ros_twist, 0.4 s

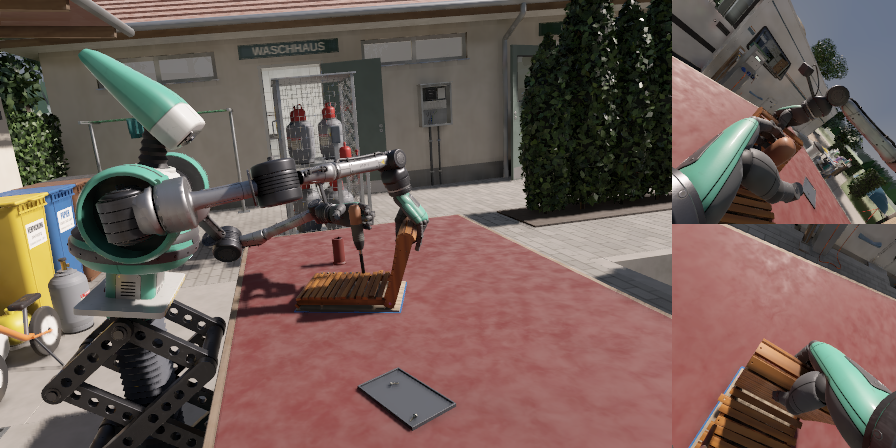R 675 7 146, -33 24 -91, 85 -34 -40, 0, tips 15 32 125, 20 46 122, 5 44 123, -12 47 119, -27 84 110. L 553 89 210, -15 -99 -3, -99 15 -6, 66, tips 15 -7 125, 21 -88 125, 4 -87 125, -12 -88 121, -28 -90 109. Base. Camera 359 -1144 481, 12 97 -22, 99 -14 -9

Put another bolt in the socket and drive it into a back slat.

right_twist: {linear: {x: 0.000, y: 0.000, z: 0.000}, angular: {x: 0.00, y: 0.00, z: 0.00}}
right_gripper: {position: 0.000}
right_thumb: {thumb_x: 0.000, thumb_y: 0.000, thumb_z: 0.000}
right_index: {index_x: 0.000, index_y: 0.000, index_z: 0.000}
right_middle: {middle_x: 0.000, middle_y: 0.000, middle_z: 0.000}
right_ring: {ring_x: 0.000, ring_y: 0.000, ring_z: 0.000}
right_little: {little_x: 0.000, little_y: 0.000, little_z: 0.000}
left_twist: {linear: {x: 0.000, y: 0.000, z: 0.000}, angular: {x: 0.00, y: 0.00, z: 0.00}}
left_gripper: {position: 0.066}
left_thumb: {thumb_x: 0.000, thumb_y: 0.000, thumb_z: 0.000}
left_index: {index_x: 0.000, index_y: 0.000, index_z: 0.000}
left_middle: {middle_x: 0.000, middle_y: 0.000, middle_z: 0.000}
left_ring: {ring_x: 0.000, ring_y: 0.000, ring_z: 0.000}
left_little: {little_x: 0.000, little_y: 0.000, little_z: 0.000}
cmd_vel: {linear: {x: 0.000, y: 0.000}, angular: {z: 0.000}}
